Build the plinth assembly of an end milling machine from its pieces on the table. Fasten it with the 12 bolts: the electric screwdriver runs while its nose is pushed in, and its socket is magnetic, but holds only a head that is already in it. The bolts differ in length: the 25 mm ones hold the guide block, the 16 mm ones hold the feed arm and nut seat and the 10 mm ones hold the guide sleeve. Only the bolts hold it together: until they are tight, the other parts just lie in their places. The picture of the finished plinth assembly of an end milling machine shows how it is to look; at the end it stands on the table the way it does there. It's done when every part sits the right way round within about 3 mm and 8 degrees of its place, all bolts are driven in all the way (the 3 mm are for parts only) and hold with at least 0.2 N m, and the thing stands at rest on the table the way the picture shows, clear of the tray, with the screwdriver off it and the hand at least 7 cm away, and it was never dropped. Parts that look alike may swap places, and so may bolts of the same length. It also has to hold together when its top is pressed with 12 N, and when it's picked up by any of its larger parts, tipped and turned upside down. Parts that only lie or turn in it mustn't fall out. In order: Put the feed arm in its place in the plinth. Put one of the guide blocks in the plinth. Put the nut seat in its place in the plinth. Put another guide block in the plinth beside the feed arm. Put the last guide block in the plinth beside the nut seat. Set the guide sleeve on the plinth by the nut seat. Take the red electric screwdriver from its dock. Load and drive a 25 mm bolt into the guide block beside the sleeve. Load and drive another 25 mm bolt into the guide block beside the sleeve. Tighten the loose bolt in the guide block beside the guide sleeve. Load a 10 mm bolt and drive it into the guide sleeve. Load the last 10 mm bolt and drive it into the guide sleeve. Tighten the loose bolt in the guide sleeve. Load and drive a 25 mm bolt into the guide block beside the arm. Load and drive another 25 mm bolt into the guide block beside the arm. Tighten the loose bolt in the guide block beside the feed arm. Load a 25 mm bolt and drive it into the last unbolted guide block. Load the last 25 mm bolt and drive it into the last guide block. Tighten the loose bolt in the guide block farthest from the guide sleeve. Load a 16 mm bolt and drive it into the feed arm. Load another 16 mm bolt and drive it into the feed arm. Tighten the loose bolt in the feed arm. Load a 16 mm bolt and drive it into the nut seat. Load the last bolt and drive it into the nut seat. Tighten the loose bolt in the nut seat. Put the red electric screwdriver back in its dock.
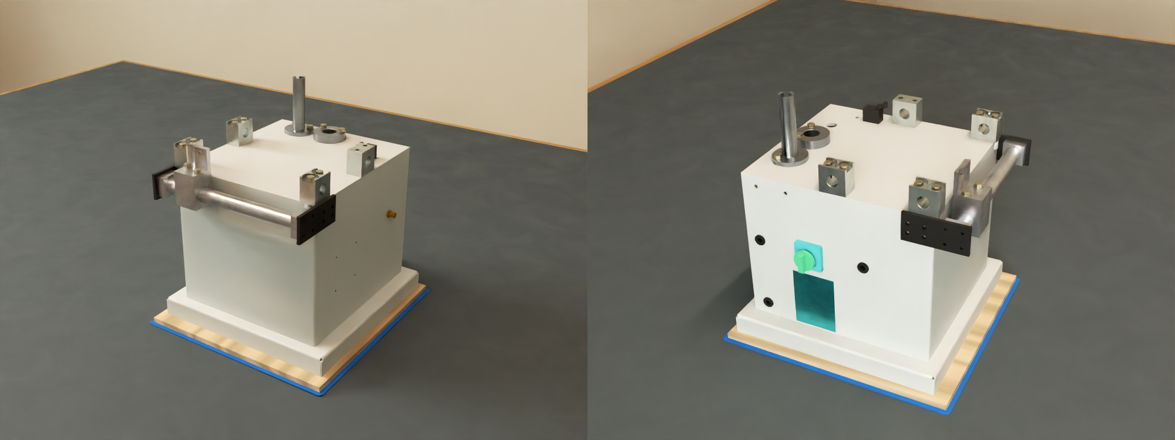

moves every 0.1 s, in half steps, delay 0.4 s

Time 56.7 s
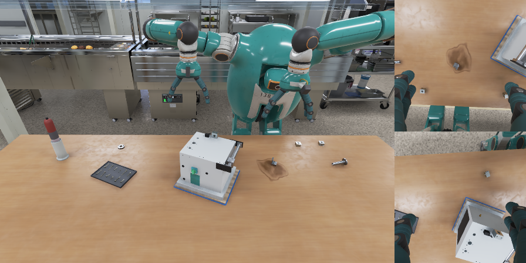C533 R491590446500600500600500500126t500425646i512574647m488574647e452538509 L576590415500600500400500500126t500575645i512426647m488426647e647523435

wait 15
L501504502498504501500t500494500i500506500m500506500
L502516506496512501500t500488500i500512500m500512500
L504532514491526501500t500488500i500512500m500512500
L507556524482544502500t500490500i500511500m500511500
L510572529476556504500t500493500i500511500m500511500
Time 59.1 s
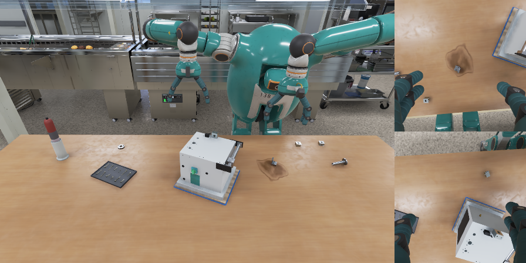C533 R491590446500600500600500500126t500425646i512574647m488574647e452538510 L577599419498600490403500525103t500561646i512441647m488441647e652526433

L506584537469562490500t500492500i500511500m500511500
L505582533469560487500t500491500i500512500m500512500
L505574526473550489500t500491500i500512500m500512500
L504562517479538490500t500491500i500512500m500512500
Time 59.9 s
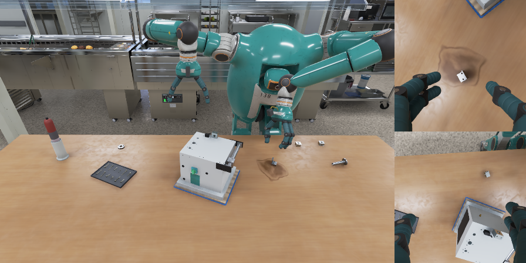C533 R491590446500600500600500500126t500425646i512574647m488574647e452538510 L580634431484590458459533585059t500544646i512468647m488467647e645541430

Lt500487499i500504499m500504499
Lt500490500
Lt500493498i500507498m500507498
Lt500486494i500514495m500514495
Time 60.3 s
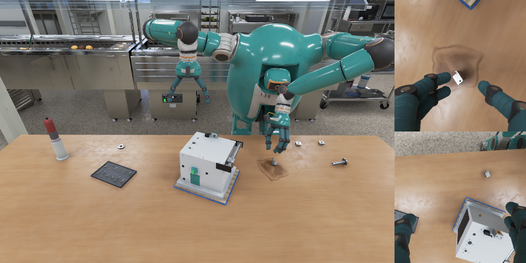C533 R491590446500600500600500500126t500425646i512574647m488574647e452538510 L579638432483588456465537586036t500533646i512480647m488480647e644544430

Lt500481490i500517493m500517493
Lt500487494i500511496m500511496
Lt500510505i500490504m500490504
Lt500510507
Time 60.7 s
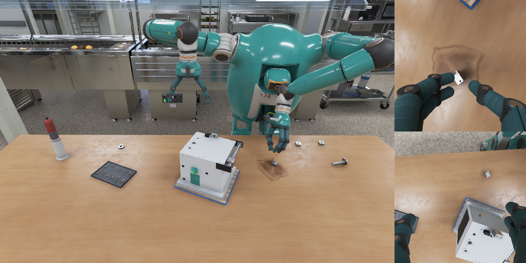C533 R491590446500600500600500500126t500425646i512574647m488574647e452538510 L579638432483588456465537586016t500519645i512487645m488487645e644544430

hold
hold
hold
hold
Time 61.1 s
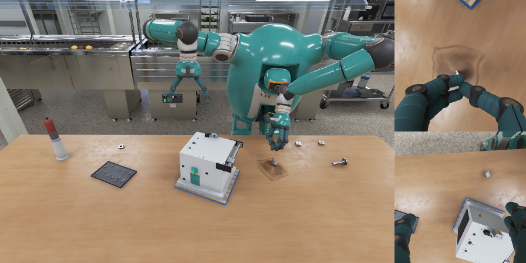C533 R491590446500600500600500500126t500425646i512574647m488574647e452538510 L579638432483588456465537586002t500512642i512493644m488493644e644544430

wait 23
L499504498
L497510495
L494518492t500499500
L491526487499500498500t500496498i500502499m500502499e486514500
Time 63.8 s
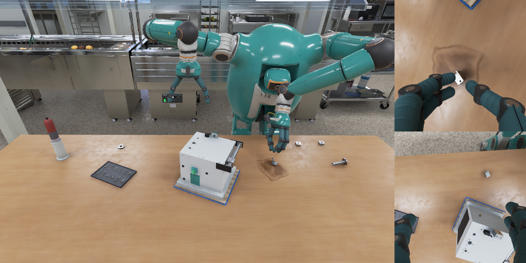C533 R491590446500600500600500500126t500425646i512574647m488574647e452538510 L579638432483588456465537586014t500516645i512485646m488485646e644544430

L490530485
L491526487t500496499
L496520491t500498500i500502500m500502500
L500512493i500501500m500501500
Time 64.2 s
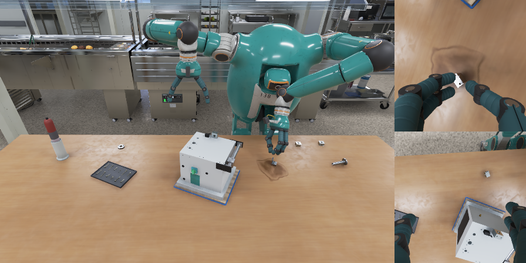C533 R491590446500600500600500500126t500425646i512574647m488574647e452538510 L579641430483588456465537586014t500516645i512485646m488485646e643545429

L501506497i500501500m500501500
Lt500499500i500501500m500501500
hold
Li500501500m500501500
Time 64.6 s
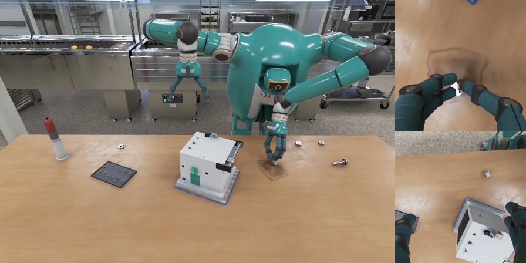C533 R491590446500600500600500500126t500425646i512574647m488574647e452537510 L577646427484588455465537586007t500512644i512488645m488488645e641549429

Lt500499500i500501500m500501500
Li500501500m500501500
Li500501500m500501500
Lt500499500i500501500m500501500
Li500501500m500501500
Li500501500m500501500
Lt500499500i500501500m500501500
Li500501500m500501500
hold
Lt500499500i500501500m500501500
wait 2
Lt500499500i500501500m500501500
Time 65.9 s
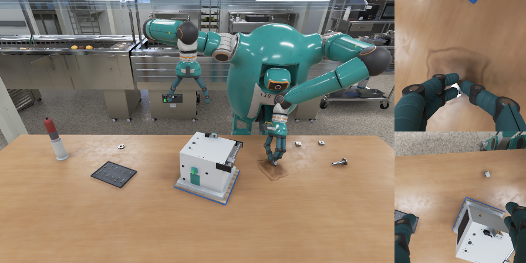C533 R491590446500600500600500500126t500425646i512574647m488574647e452537510 L577646427484588455465537586000t500508644i512491645m488491646e641550429

hold
hold
Li500501500m500502500
Lt500499500
hold
Li500501500
Lt500498499
Li500501500
Lm500502499
Lt500499500
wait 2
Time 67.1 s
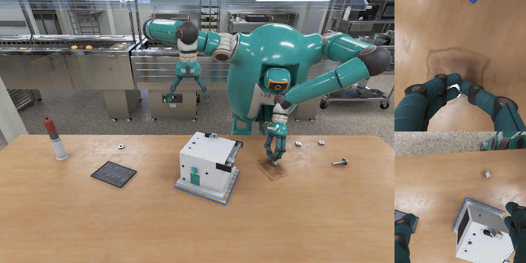C533 R491590446500600500600500500126t500425646i512574647m488574647e452537510 L577646427484588455465537586000t500507644i512493645m488492646e641550429

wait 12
Lt500498499
hold
hold
L500496500
L500486500t500499500
L496470498
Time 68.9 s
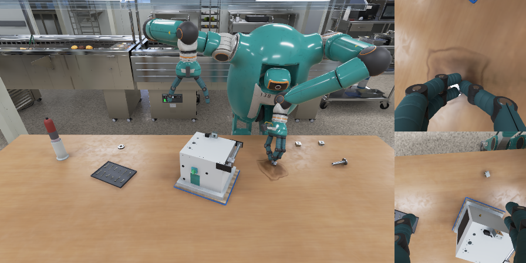C533 R491590446500600500600500500126t500425646i512574647m488574647e452537510 L577646427484588455465537586000t500507644i512493645m488492646e641550429

L491454494
L479438483500498500500i500501500
L465430473
L449424464e477442513
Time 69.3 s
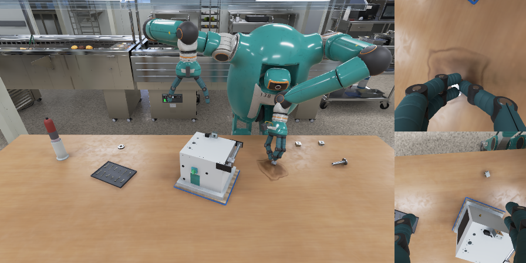C533 R491590446500600500600500500126t500425646i512574647m488574647e452537510 L577644427484588455465537586000t500507644i512493645m488492646e641547430

L439422459t500498499
L435424457500498500500
L438428455
L439434452500498500500m500503500
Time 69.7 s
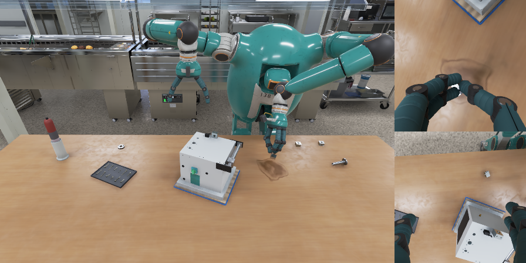C533 R491590446500600500600500500126t500425646i512574647m488574647e452538510 L571631423484588455465537586000t500507644i512494645m488492646e639536431

L438436450
L432442449
L428450450498498501500m500503499
L424458447
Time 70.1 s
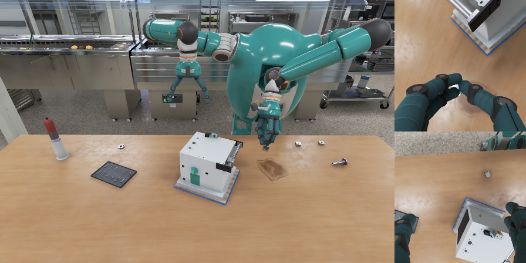C533 R491590446500600500600500500126t500425646i512574647m488574647e452538510 L558615413485588455464537585000t500507644i512494645m488492646e632529434

L421466442498498501500
L425480442498498501500
L432492445
L448508458498498501500
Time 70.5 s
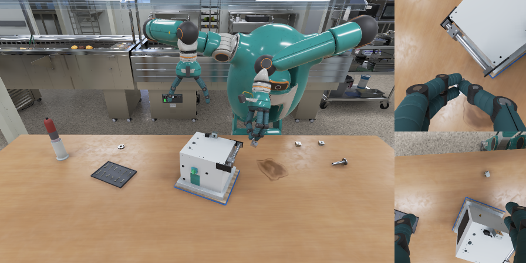C533 R491590446500600500600500500126t500425646i512574647m488574647e452538510 L543603403485588455463537585000t500507644i512494645m488492647e621530438

L471528474
L488534486
L497526495
L500516500
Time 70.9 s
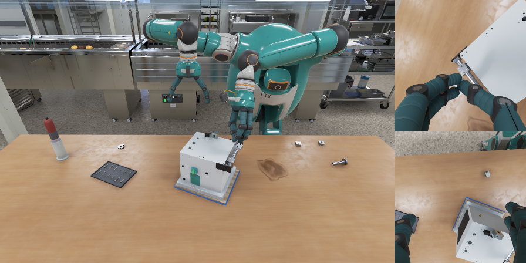C533 R491590446500600500600500500126t500425646i512574647m488574647e452538510 L527600391486588455462537585000t500507644i512494645m488492647e604539444

L500508500
L500502500m500503498
hold
hold
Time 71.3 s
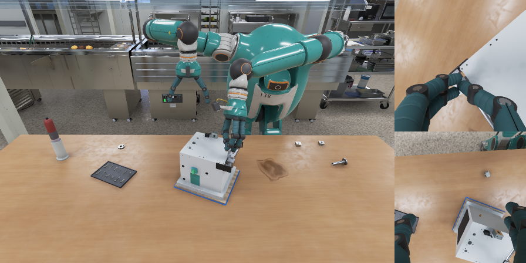C533 R491590446500600500600500500126t500425646i512574647m488574647e452538510 L525605389486588455461537584000t500507644i512494645m488492647e601544445

Lm500503499
hold
hold
hold
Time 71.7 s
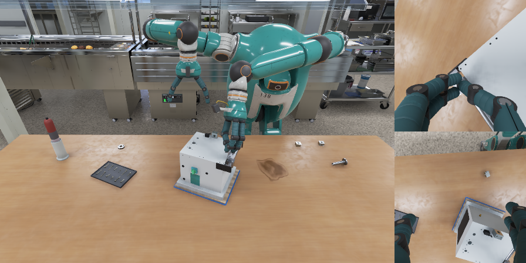C533 R491590446500600500600500500126t500425646i512574647m488574647e452538510 L525606389486588454461537584000t500507644i512494645m488493646e601544445

hold
hold
hold
Lt500499500
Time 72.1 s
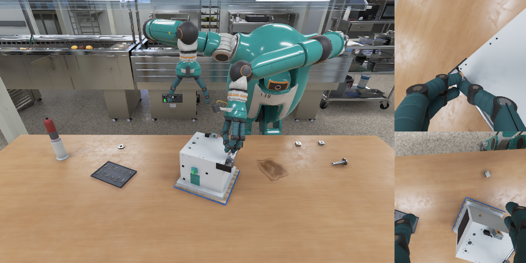C533 R491590446500600500600500500126t500425646i512574647m488574647e452538510 L525606389486588454461537584000t500507644i512494645m488493646e601544445

hold
hold
hold
Lt500498499i500501500
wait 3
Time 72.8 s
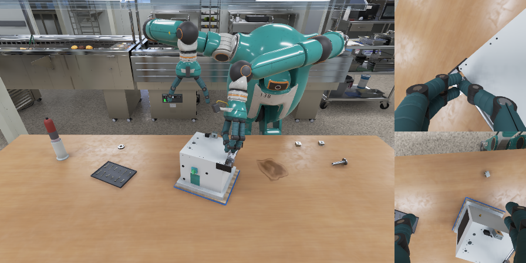C533 R491590446500600500600500500126t500425646i512574647m488574647e452538510 L525606389486588454461537584000t500507645i512494645m488493646e601544445

hold
hold
hold
hold
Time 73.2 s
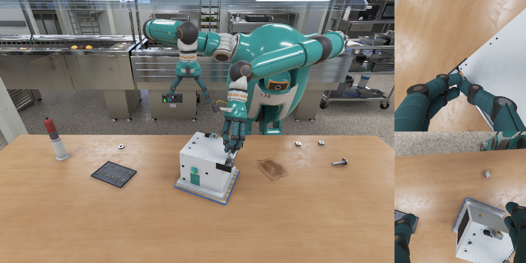C533 R491590446500600500600500500126t500425646i512574647m488574647e452538510 L525606389486588454461537584000t500507644i512495645m488493646e601544445

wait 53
L500502500501498497500
L499502498499494496500
L498504497497490492500
L497504495498486489500
L495504496498484489500
L499504498498486489500e429548574
Re500500500 L504504502498492494500e453536556
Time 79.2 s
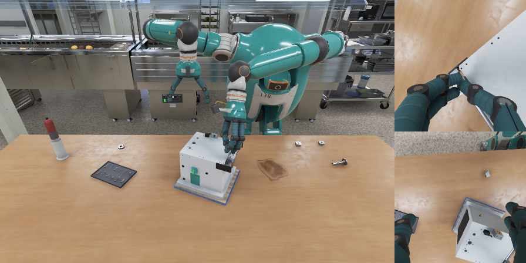C533 R491590446500600500600500500126t500425646i512574647m488574647e452538510 L525607388490588453459539582000t500507644i512495645m488493646e597546448

L501500502
L504502499m500504499
L503510501499498498500
Lt500499500
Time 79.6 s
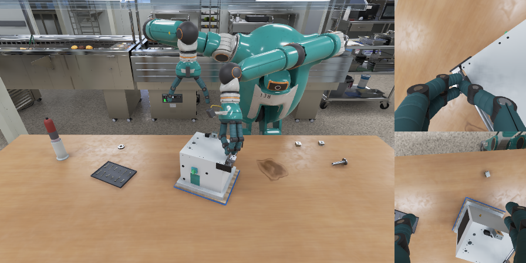C533 R491590447500600500600500500126t500425646i512574647m488574647e452538509 L525608388501588452454543578000t500507644i512495645m488493646e584554461

L500504500
Lm500504498
Lt500498500
hold
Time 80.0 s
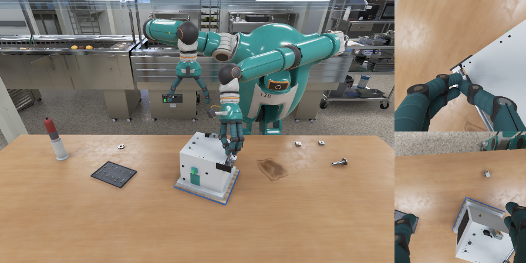C533 R491590446500600500600500500126t500425646i512574647m488574647e452538510 L525608388502587451454544577000t500506644i512495645m488493646e584555461

Lt500498499
Lt500498499i500501500
hold
hold
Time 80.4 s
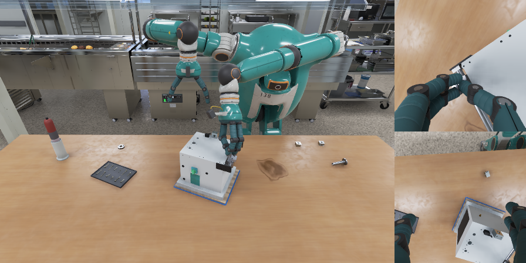C533 R491590446500600500600500500126t500425646i512574647m488574647e452538510 L525608388502587451454544577000t500507645i512495645m488494646e584555461

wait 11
Lm500503499
hold
hold
hold
